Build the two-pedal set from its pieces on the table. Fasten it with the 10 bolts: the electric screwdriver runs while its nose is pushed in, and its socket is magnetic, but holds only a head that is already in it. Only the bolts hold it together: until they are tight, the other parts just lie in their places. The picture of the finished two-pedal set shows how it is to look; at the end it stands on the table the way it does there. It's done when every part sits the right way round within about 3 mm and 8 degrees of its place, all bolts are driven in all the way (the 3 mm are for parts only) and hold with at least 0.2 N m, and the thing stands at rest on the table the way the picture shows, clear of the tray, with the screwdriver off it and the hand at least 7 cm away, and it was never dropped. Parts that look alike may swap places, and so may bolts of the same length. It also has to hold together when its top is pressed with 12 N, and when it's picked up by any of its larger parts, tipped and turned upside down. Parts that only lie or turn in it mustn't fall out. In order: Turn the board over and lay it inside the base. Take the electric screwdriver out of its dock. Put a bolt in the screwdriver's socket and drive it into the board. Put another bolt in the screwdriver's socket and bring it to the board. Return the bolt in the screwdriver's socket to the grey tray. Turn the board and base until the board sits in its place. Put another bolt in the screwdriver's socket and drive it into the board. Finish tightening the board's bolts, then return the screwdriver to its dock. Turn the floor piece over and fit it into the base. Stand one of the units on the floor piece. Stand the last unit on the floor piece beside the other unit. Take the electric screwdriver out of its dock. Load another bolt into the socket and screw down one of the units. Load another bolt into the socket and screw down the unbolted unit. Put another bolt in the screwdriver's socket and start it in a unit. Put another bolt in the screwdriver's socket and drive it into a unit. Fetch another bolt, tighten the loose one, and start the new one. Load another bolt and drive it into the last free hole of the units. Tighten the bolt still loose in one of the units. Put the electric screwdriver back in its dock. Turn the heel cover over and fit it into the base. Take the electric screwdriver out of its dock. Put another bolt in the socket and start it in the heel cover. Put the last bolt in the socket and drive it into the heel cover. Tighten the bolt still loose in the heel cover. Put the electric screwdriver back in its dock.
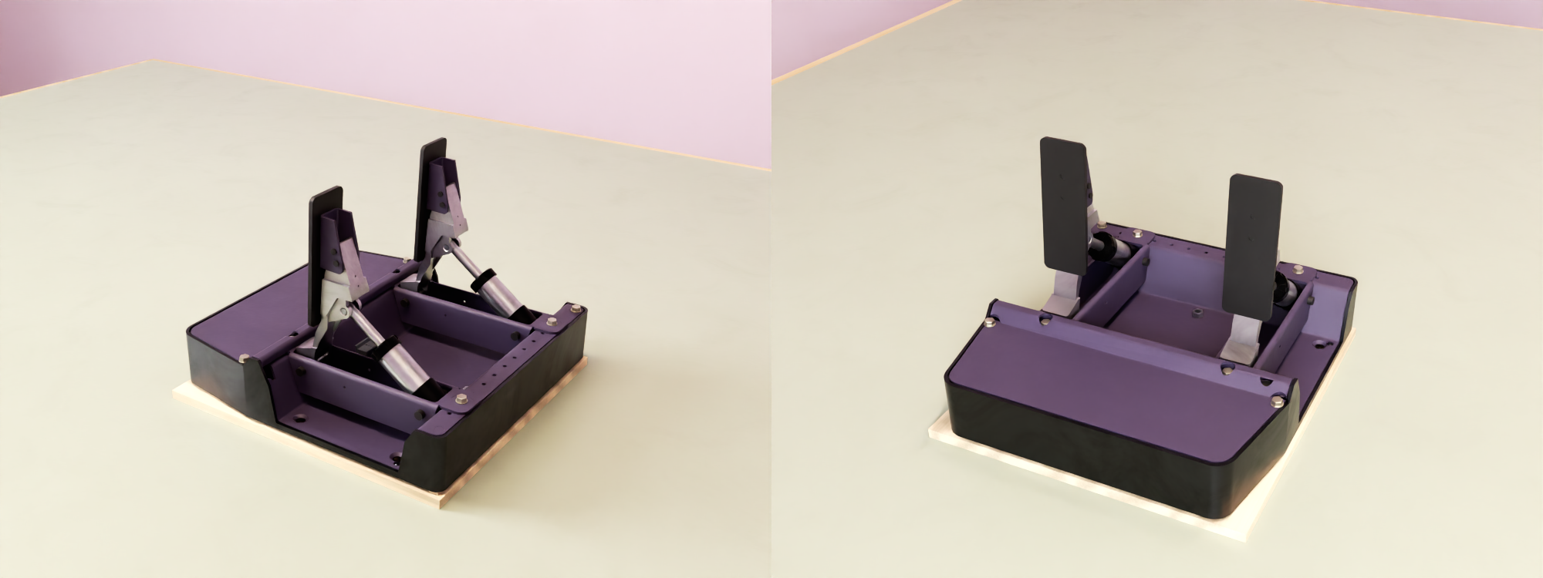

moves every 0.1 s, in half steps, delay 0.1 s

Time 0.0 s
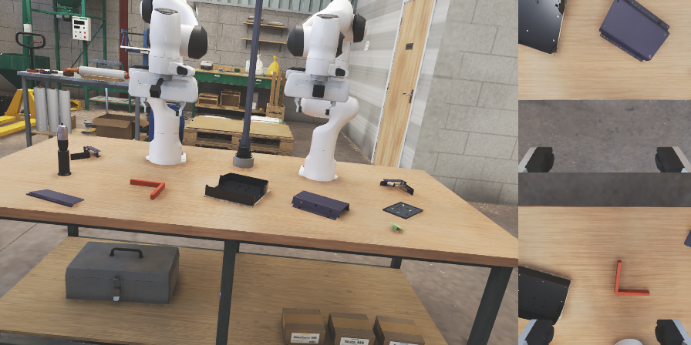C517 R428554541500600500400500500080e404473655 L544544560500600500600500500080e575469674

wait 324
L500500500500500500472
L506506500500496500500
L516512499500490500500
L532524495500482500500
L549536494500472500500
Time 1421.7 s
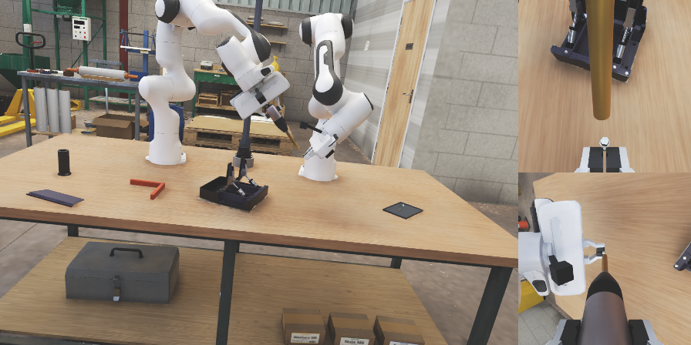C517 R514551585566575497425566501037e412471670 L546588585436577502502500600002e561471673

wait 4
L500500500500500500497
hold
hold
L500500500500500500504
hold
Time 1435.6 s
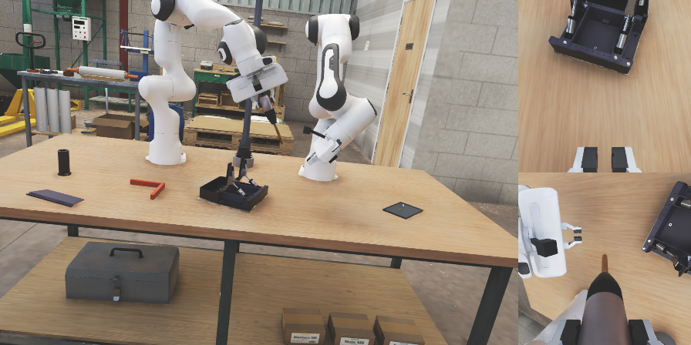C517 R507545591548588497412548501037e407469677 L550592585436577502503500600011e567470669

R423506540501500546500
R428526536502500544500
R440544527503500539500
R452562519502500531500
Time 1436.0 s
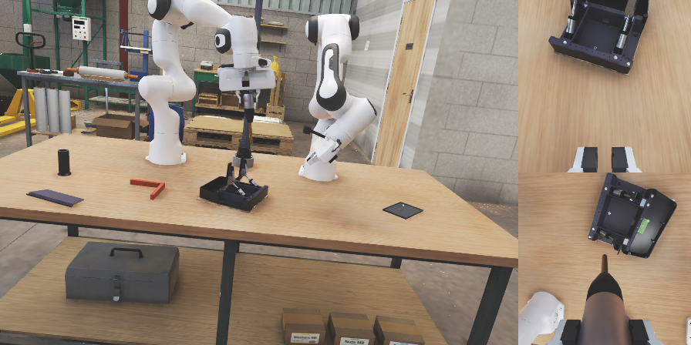C517 R489547600512599497401513502037e401469685 L550592585436577502502500600011e567470669

R470580512502498518500
R485590505501498510500
R492588503
R496578501
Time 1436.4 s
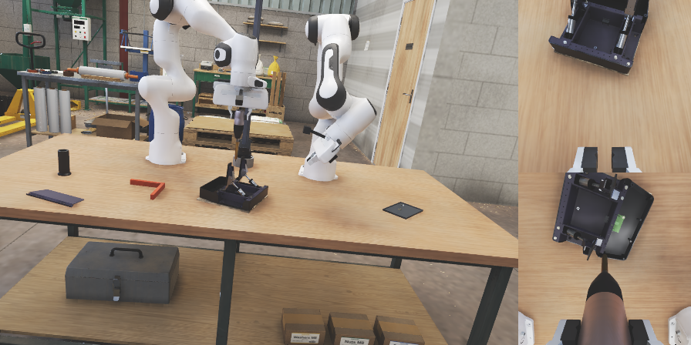C517 R483564601499600498400499501037e404469682 L550592585436577502502500600011e567470669

R500562500
R500546500
R502526499
R500514500
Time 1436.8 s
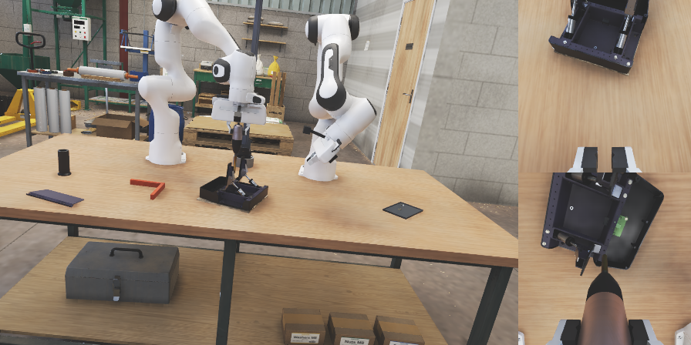C517 R483577602500600498400500501037e408469676 L550592585436577502502500600011e567470669

hold
R500500500
hold
hold
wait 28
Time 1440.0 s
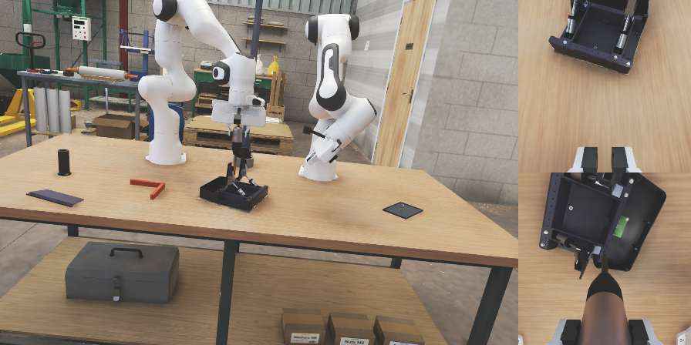C517 R483578602500600498400500501037e409470675 L550592585436577502502500600011e567470669

hold
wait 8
R500502500
R499506498
R499512498
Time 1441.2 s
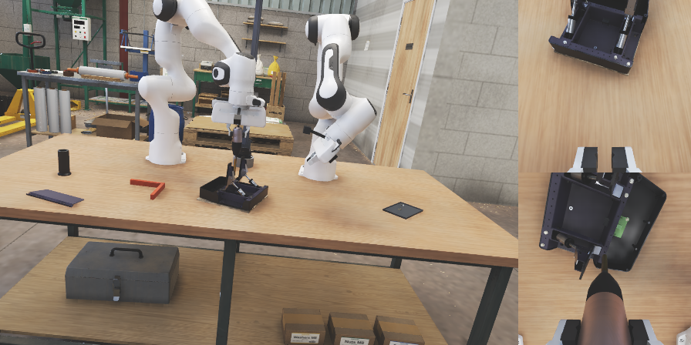C517 R483579602500600498400500501037e409470675 L550592585436577502502500600011e567470669

R501514497
R500512500
R500506500
R500502500
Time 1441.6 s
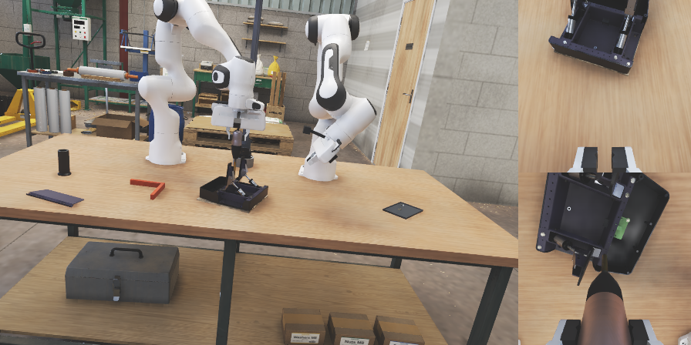C517 R483581601500600498400500501037e410470673 L550592585436577502502500600011e567470669

R500502500
R501502502
hold
R500500500
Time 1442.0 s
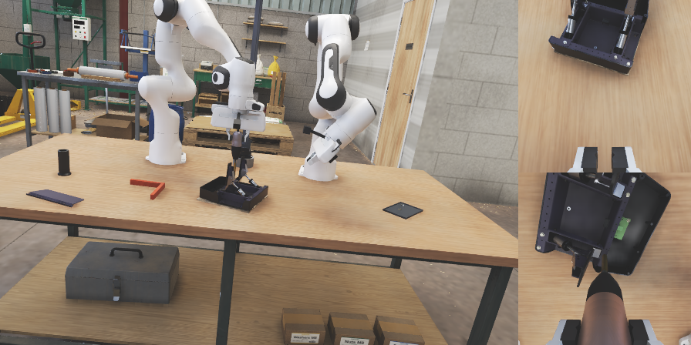C517 R483582601500600498400500501037e410470673 L550592585436577502502500600011e567470669

R500500500
hold
hold
R502498499
hold
